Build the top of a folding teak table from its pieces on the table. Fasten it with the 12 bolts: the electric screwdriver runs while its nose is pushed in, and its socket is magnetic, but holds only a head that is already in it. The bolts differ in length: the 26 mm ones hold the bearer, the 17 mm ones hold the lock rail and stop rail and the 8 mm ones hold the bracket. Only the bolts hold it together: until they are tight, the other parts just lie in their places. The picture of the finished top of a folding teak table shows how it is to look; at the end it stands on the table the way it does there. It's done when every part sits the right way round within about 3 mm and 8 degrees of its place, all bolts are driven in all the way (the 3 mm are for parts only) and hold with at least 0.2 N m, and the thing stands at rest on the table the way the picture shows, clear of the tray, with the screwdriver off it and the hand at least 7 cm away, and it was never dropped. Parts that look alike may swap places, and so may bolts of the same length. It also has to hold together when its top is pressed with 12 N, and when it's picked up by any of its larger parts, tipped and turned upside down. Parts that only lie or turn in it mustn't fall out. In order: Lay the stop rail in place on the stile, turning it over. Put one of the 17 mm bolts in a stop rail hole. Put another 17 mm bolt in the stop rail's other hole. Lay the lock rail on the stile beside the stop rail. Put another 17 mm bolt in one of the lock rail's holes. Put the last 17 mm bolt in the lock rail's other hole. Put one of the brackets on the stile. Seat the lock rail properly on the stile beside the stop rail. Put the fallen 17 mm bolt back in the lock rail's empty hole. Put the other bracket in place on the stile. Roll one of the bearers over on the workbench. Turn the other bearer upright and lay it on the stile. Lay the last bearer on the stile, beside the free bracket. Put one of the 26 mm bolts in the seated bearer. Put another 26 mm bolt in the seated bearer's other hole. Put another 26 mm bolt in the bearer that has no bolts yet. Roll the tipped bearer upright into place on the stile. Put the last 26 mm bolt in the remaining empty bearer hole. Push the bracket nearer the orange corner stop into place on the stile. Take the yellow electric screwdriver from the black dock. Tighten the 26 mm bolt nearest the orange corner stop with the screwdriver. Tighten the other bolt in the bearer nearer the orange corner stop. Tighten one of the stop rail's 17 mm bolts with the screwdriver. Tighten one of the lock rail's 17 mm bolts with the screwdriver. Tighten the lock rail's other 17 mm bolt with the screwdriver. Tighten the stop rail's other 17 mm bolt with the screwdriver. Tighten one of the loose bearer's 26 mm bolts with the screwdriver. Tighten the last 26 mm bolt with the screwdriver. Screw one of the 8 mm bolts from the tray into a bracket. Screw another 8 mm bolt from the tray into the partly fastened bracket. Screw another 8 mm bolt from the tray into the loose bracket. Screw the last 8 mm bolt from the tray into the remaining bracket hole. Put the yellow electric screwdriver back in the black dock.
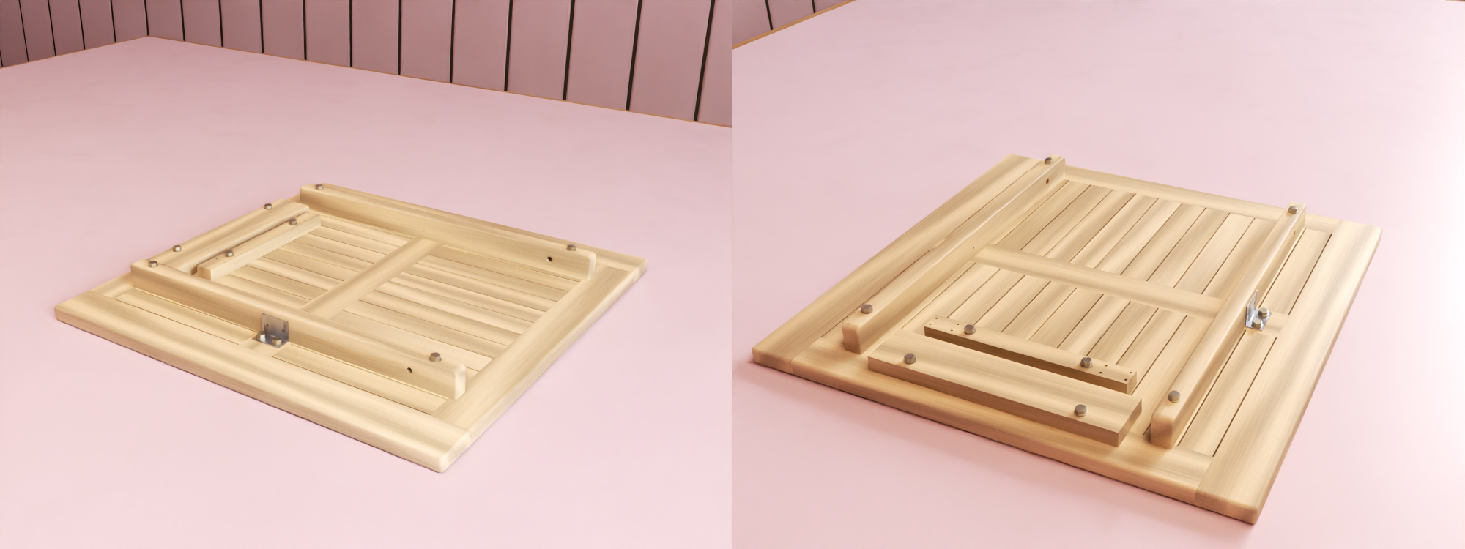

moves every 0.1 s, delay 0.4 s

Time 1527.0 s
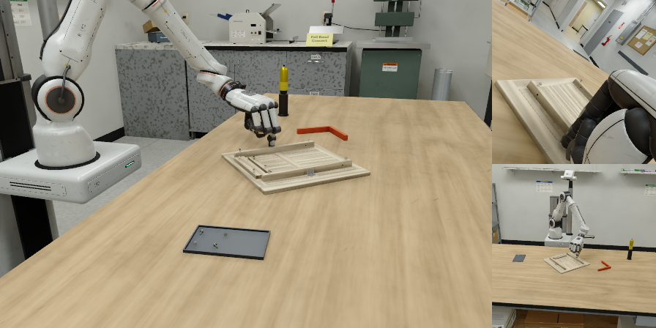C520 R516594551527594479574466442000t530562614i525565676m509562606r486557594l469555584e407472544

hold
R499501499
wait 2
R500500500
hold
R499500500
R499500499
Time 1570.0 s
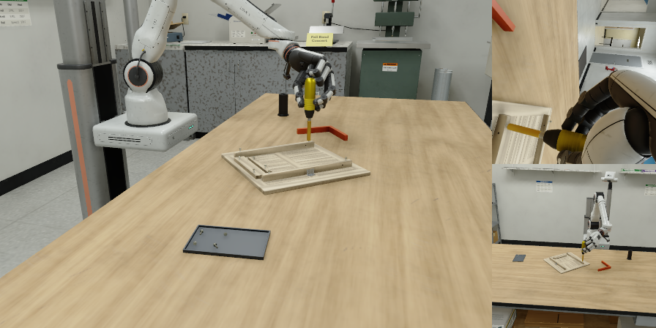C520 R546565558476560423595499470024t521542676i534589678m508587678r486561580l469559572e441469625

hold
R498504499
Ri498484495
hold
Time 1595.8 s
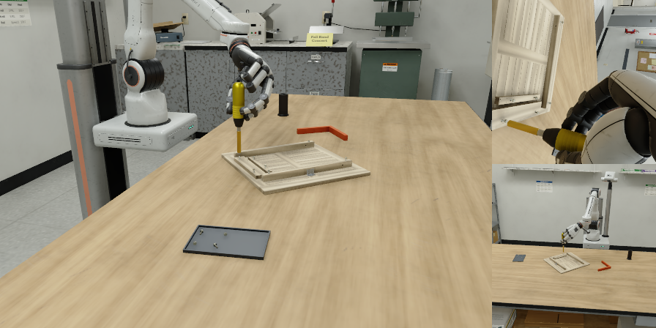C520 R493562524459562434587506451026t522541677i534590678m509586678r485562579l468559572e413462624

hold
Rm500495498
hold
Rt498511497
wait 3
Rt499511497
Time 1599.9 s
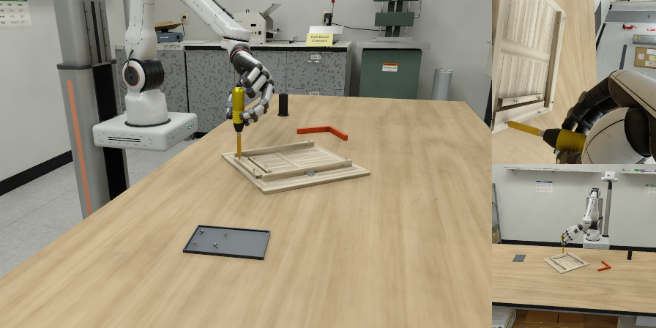C520 R493565523457562434586506449026t521541677i534590678m509586678r485562579l468559572e416463623

R499502501r500500499l500500499
R499503501
Rr500500499
R499503500t505537487
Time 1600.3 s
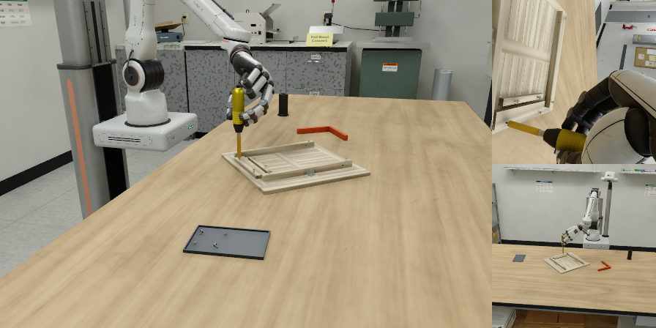C520 R493566523457562434586506449024t521542676i534589678m509585678r485561581l469559573e416463623

R499503500
R499503500
R499503500
hold
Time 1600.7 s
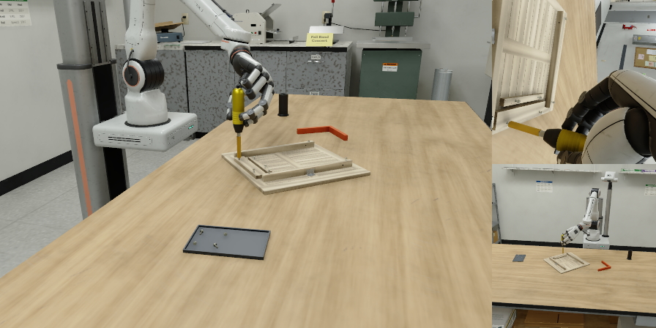C520 R493566523457562434586506449024t521542677i533589678m508585677r485561580l468559572e416463622

R499503500
R499504500
hold
hold
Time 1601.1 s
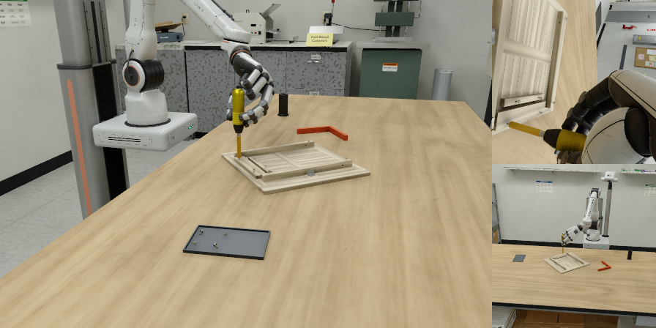C520 R493566523457562434586506449024t521542677i533589678m508585677r486561580l468559572e416463622

hold
hold
hold
R499504500
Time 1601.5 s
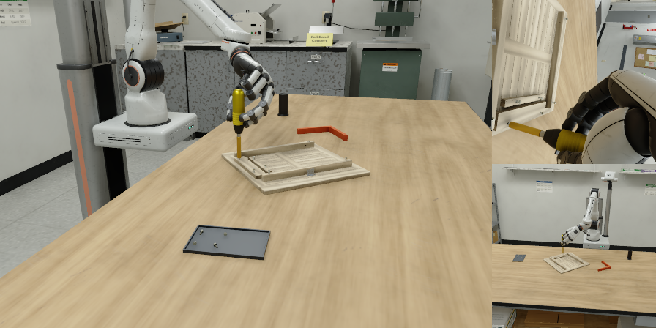C520 R493567523457562434586506449024t520542677i533589678m508585677r485561580l468559572e417463622

hold
hold
hold
hold
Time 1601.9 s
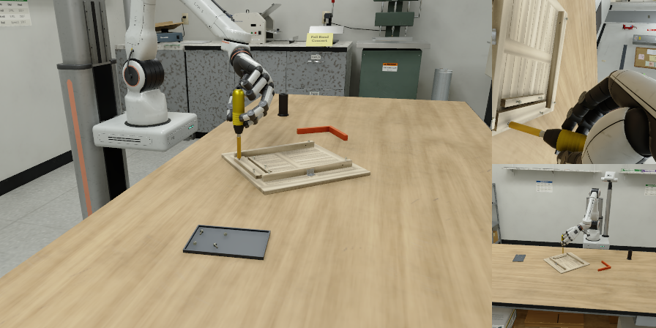C520 R493567523457562434586506449024t520542677i533589678m508585677r485561580l468559572e417463622

hold
hold
hold
R498503500
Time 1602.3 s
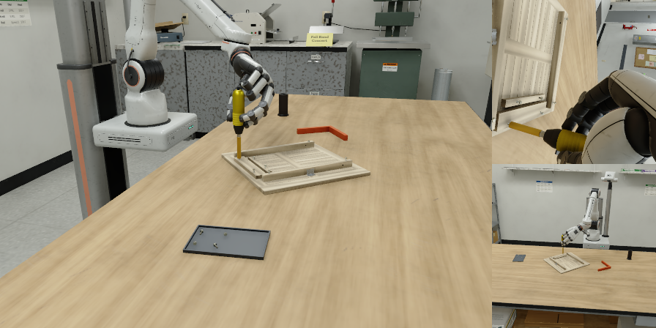C520 R493567523457562434586506449024t520542677i533589678m508585677r485561580l468559572e417463622

R498504500
hold
hold
hold
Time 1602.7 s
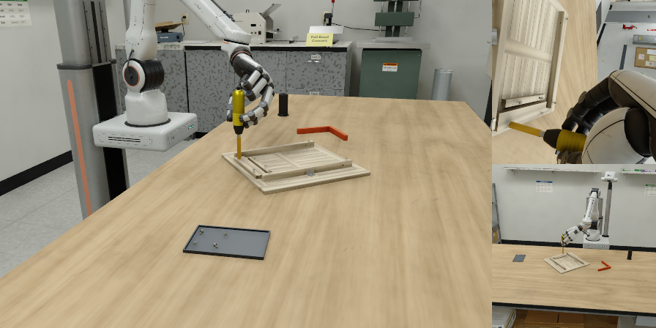C520 R493567523457562434586506449024t520542677i533589678m508585677r485561580l468559572e417463622

R499504500
hold
hold
hold
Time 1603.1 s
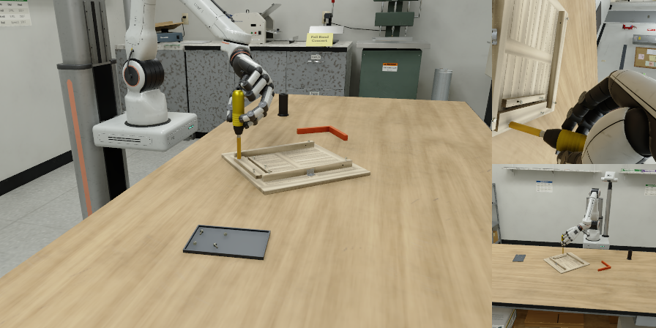C520 R493567523457562434586506449024t520542677i533589678m508585677r485561580l468559572e417463622

hold
hold
hold
Rt506538486
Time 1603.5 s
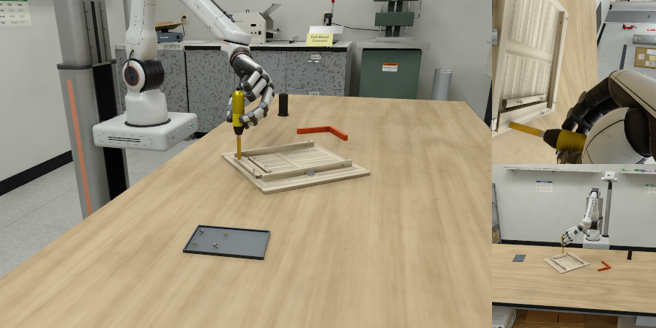C520 R493567523457562434586506449024t520542677i533589678m508585677r485561580l468559572e417463622

hold
hold
hold
R499504500
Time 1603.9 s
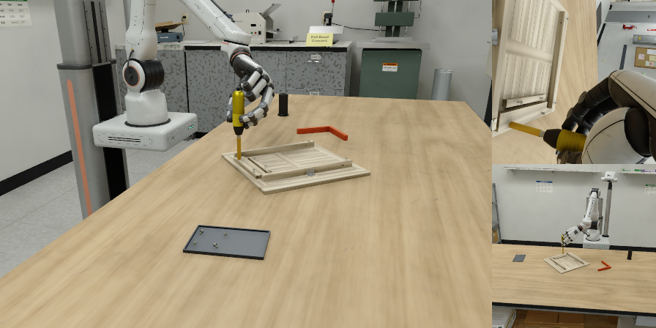C520 R493567523457562434586506449024t520542677i533589678m508585677r485561580l468559572e417463622

hold
hold
hold
R499504500
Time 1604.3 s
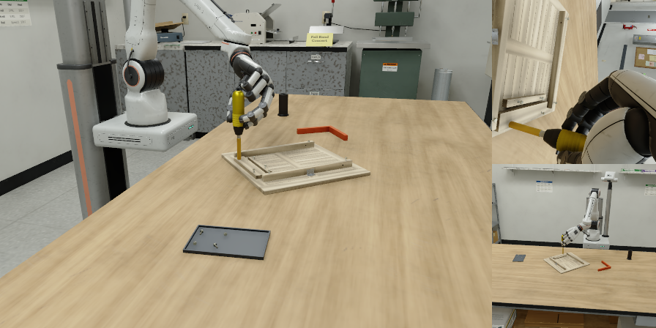C520 R493568523457562434586506449024t521542677i533589678m508585677r485561580l468559572e417463622

hold
hold
hold
hold
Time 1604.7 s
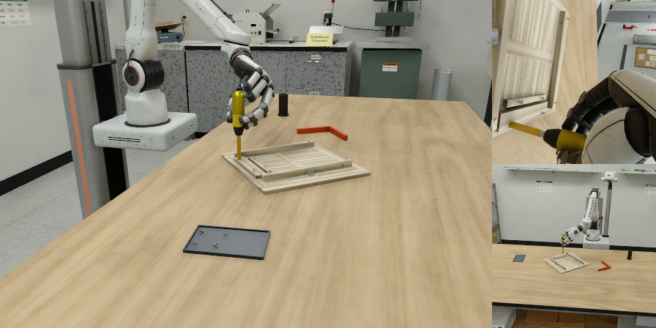C520 R493568523457562434586506449024t521542677i533589678m508585677r485561580l468559572e417463622

R498504500i497485495
Rt508538486
hold
Ri498484495
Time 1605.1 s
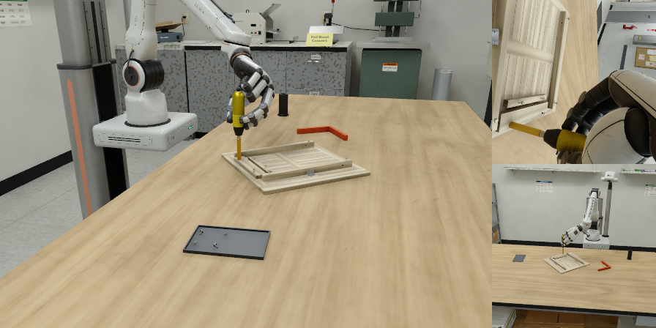C520 R493568523457562434586506449024t520541677i534588678m508584677r486561580l468559572e417463622

hold
hold
hold
hold
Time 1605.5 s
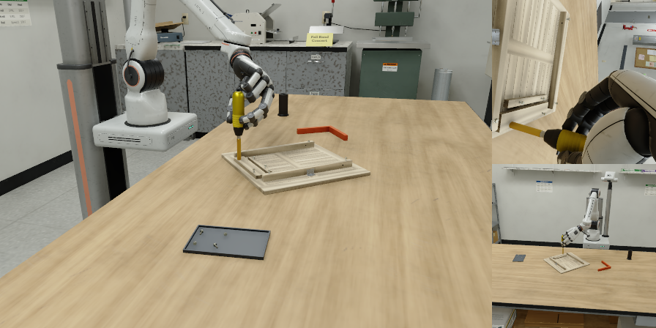C520 R493568523457562434586506449024t520541677i533588677m508584677r486561580l468559572e418463622

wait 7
R499502500t507531490i498488496m500489495
R499500500t506525492i499490497m500492496
R502500498502500502500t506522494i499492498m500493497
R506501496504500506500t505519495i499493498m500494498
R511503493506500510500t504517496i499494499m500495498
R514503491507501512500t504516496
R514505491508501512500t504515496i499494499m500496498
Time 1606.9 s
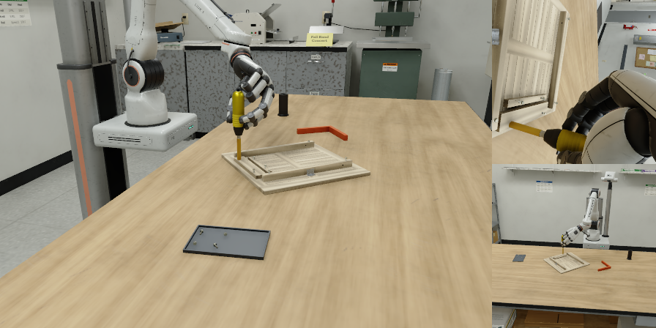C520 R493568523456562434586506449024t521541677i533589678m508584677r486561580l468559572e417463622

R513506492508500512500
R512506493507499511500t504514497i499495499
R510506494506500510500
R506504496504500506500t503513497
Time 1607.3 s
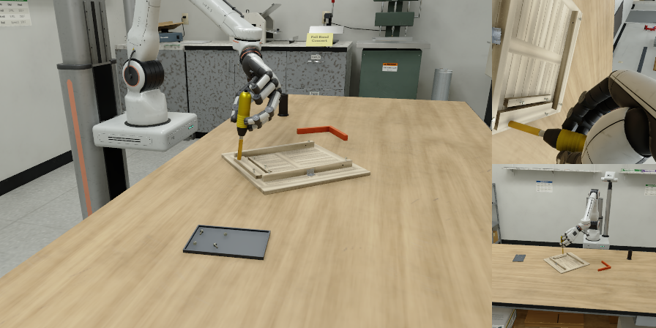C520 R496568521450561438584519450025t521541677i533589678m508585678r486561580l468559572e425465617

R502500498
R500496499
R500494500
R499490501499500498500
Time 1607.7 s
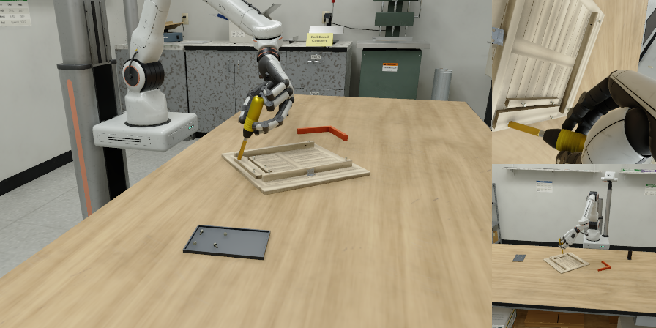C520 R501569518439557445579539453025t521541677i533590678m508585678r486561580l468559572e436469611

R496485503497500495500
R491483505495500492500t500512497i499493498
R489483506494500490500
R491488505496500492500
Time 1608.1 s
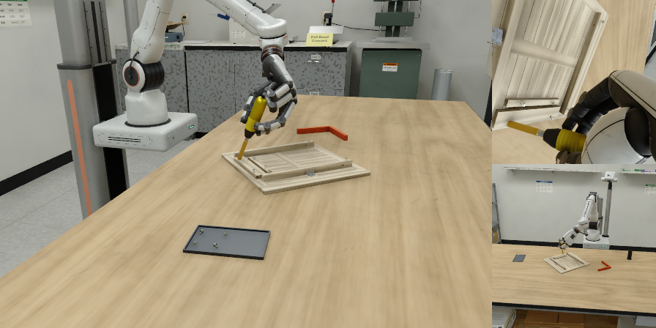C520 R502569517437556447577543454026t522541677i533590679m508586678r486561580l468559572e437470610

hold
Rt499511497
hold
hold
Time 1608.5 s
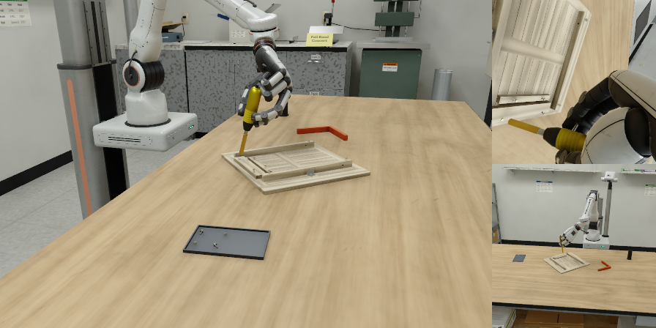C520 R500563519443559443581532451025t523542677i533591679m508586678r486561579l468559572e428466615

hold
hold
hold
hold
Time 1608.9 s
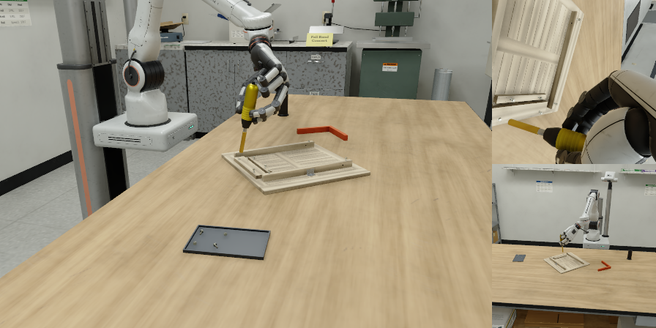C520 R499562519445560442582529451026t523542677i533591678m508586678r486561579l468559572e426465616

Rt499511497
hold
R501499503498500497500
R504499507494501492500t498512497
R505498511491502488500
R506499512491502487500
R505500509493501490500
R502499504
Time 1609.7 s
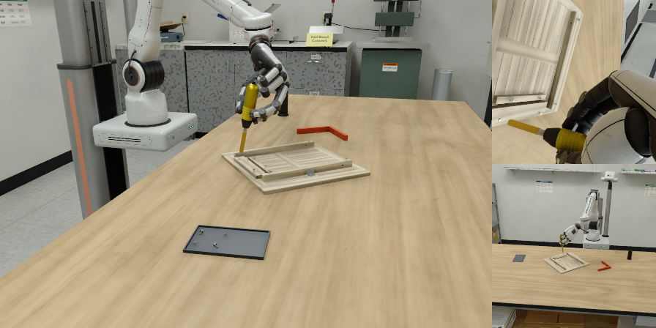C520 R500562519445560442583527450026t522541677i533591678m508586678r486561579l468559572e426465617

hold
hold
hold
hold
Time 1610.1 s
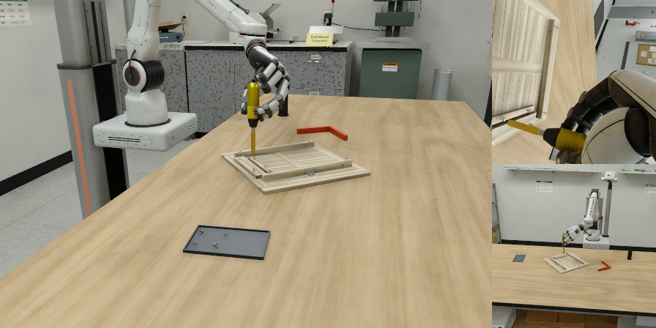C520 R503562523454561435584506446026t522541677i533590678m508586678r486561579l468559572e423464620

hold
hold
Rt498511497
hold
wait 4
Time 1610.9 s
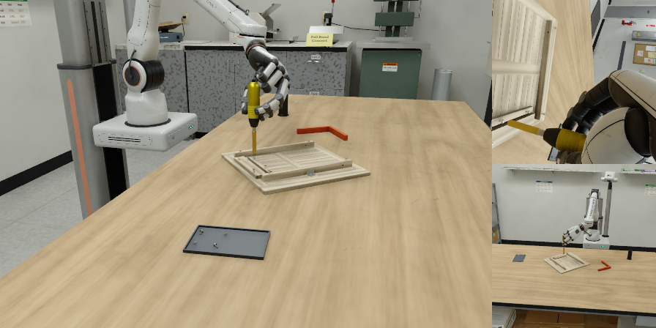C520 R503562523455561435584505446026t522541677i533590678m508586678r486561579l468559572e423464620

hold
R499501501t501511497i500494498
R500505501500502500500
R500507500500503501500
R500503500
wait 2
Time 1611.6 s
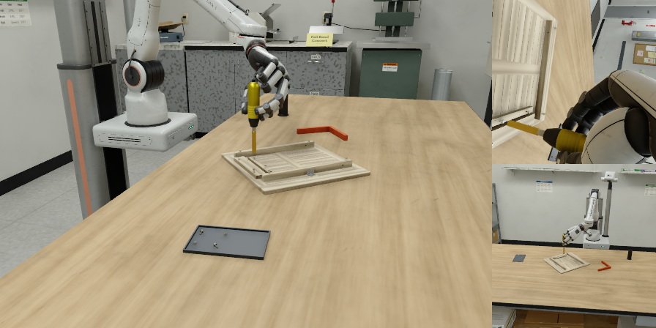C520 R503562523455561435584505446026t522541677i533590678m508586678r486561579l468559572e423464620

hold
hold
hold
hold
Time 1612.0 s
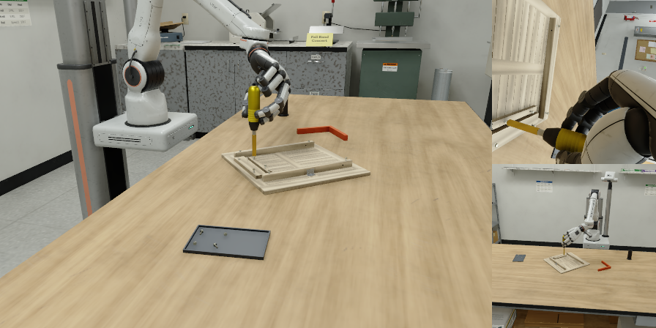C520 R503564524452561436583506444026t522541676i534590678m509586678r486561579l468559572e426465619

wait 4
R499500501
R499501500
R499501500
R499501500
R499502500
R499502500
R498502500
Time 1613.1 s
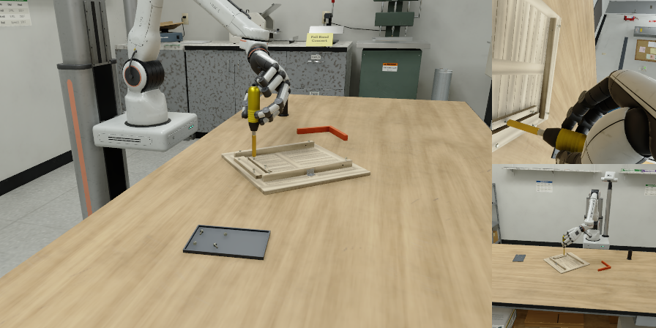C520 R503565523452561436583506444026t522541676i534590678m509586678r486561579l468559572e426465619

Rt501512498
hold
hold
hold
Rt501514497i499493499m500494498l501500500
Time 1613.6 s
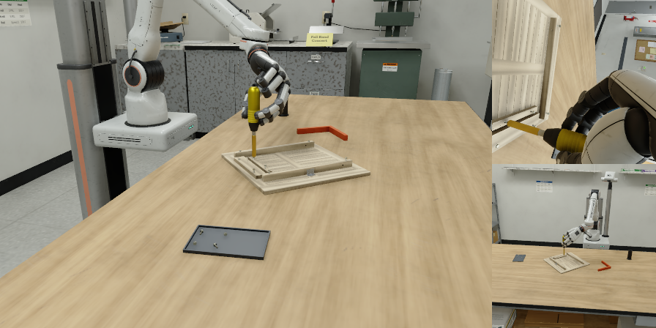C520 R503565523452560436583506444025t521541676i534590678m508585678r486561579l468559572e426465619

R499502500t502525493i498488497m500490496r500499502l501500501
R499503500t504537487i497482495m499484493r500499501
Ri497482494m499483492
R498503501t504537487i497481494r500501499l501500500
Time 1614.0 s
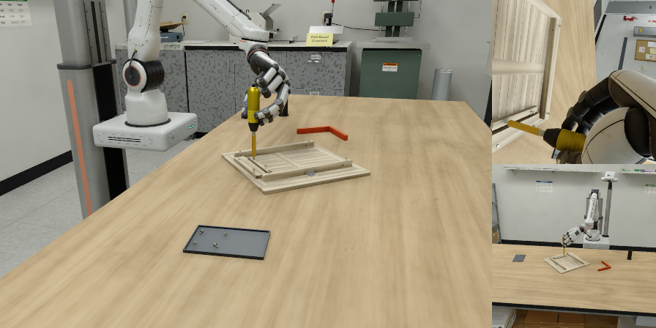C520 R503565523452561436583506444025t521541677i534590678m508585678r486561579l468559572e426465619

R498503501m500483492l501500499
R498504500
Rt505537486
hold
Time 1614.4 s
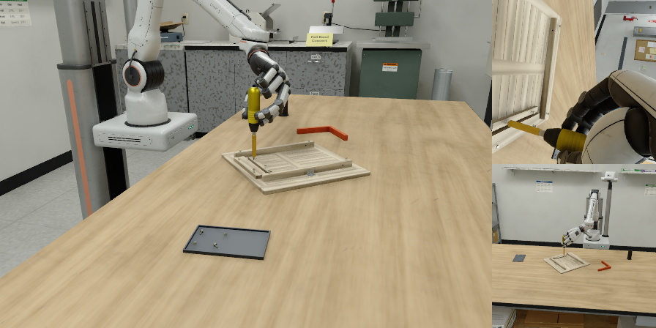C520 R503565523453561436583506444024t521542677i534589678m508585678r486560581l469559573e426465619

hold
R498503501
R499504501
hold
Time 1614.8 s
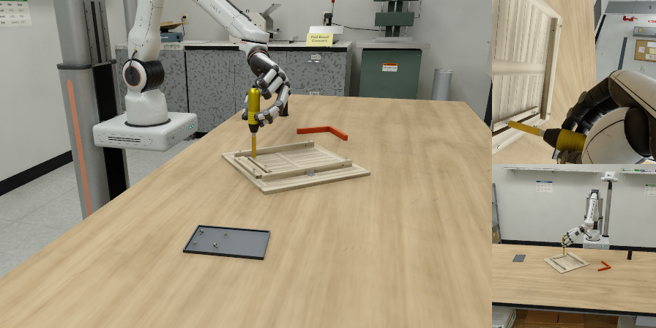C520 R503566523453560436583506444024t521542677i534589678m509585678r486561580l469559572e426465618

hold
R498503500
hold
R498504500
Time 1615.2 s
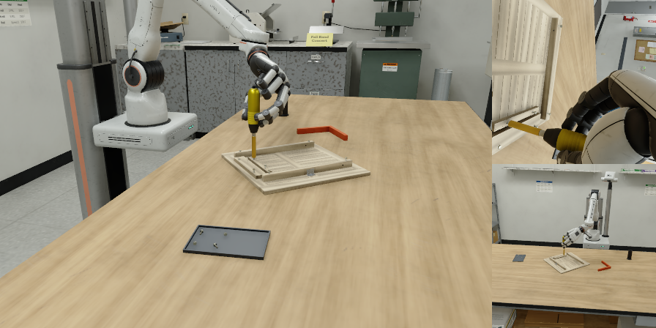C520 R503566523453560436583506444024t521542677i534589678m509585678r486561580l469559572e427465618

hold
hold
hold
R498504500
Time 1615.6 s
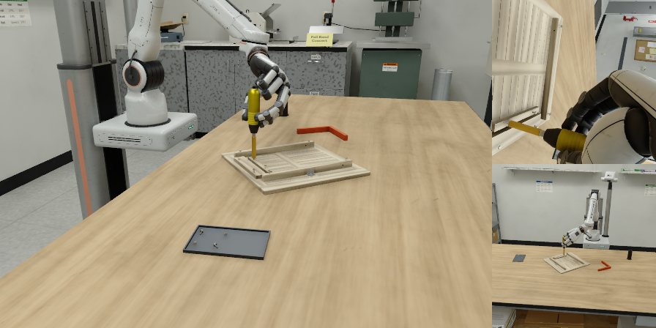C520 R503567523453560436583506444024t521542677i534589678m509585678r486561580l469559572e427465618

hold
hold
hold
hold
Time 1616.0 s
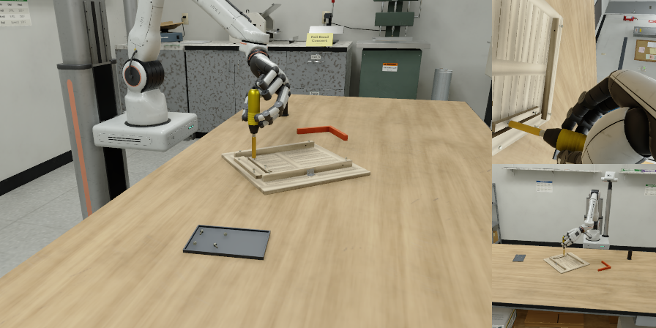C520 R503567523453560436583506444024t521542677i534589678m509585678r486561580l469559572e427465618

hold
hold
Rt505537487
hold
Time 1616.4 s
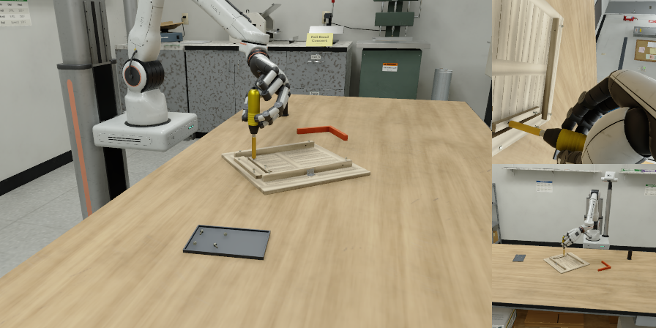C520 R503567523453560436583506444024t521542677i534589678m509585678r486561580l469559572e427465618

R499504501
hold
hold
hold
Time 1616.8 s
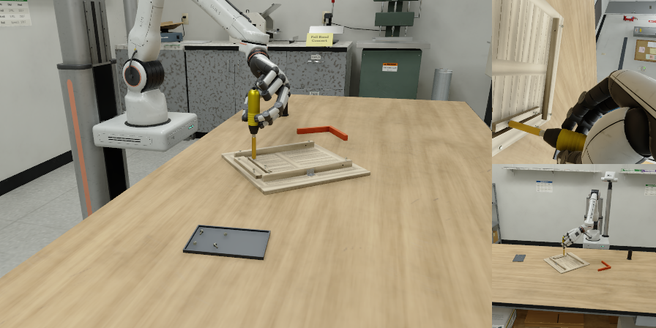C520 R503567523453560436583506444024t521542677i534589678m509585678r486561580l469559572e427465618

R498504500
hold
hold
Rt506537487
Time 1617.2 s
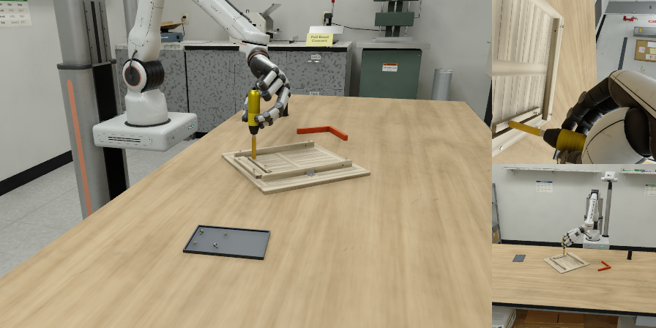C520 R503567523453560436583506444024t521542677i534589678m509585678r486561580l469559572e427465618

R498504500
hold
hold
hold
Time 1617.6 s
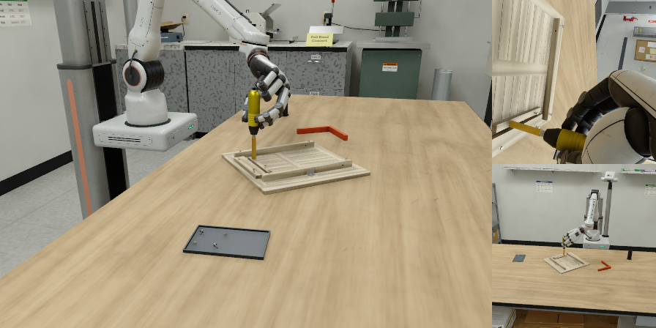C520 R503568523453560436583506444024t521542677i534589678m509585678r486561580l469559572e427465618

hold
hold
hold
hold
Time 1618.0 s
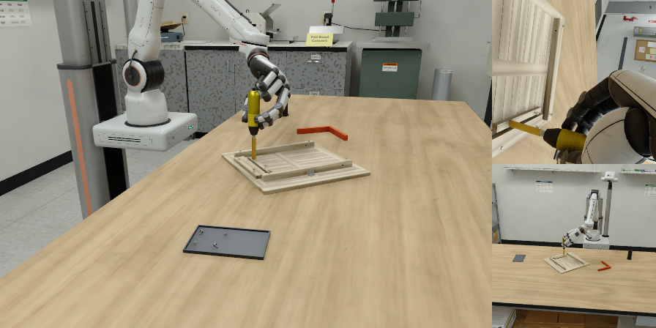C520 R503568523453560436583506444024t521542677i534589678m509585678r486561580l469559572e427465618

hold
R499504500
hold
Rt508538486i497483494m499484493
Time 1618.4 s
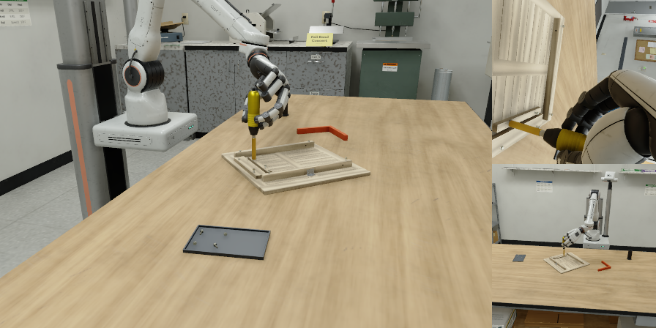C520 R503568523453560436583506444024t521542677i534589678m509585678r486561580l469559572e427465618

Rm499485494
R498504500
hold
hold
